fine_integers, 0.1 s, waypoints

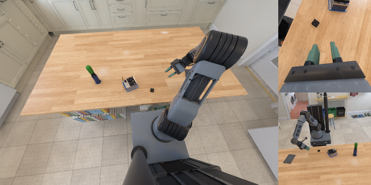R 422 -106 116, -9 69 -71, 86 42 29, 34. Base. Camera 4 159 654, 47 -5 -88, -11 -99 0
42226,-10593,11583,-12300,-22374,-8373,3378,0,0,0

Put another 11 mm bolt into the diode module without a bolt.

42553,-16309,11309,-12384,-24139,-6939,3378,15,-1,-5
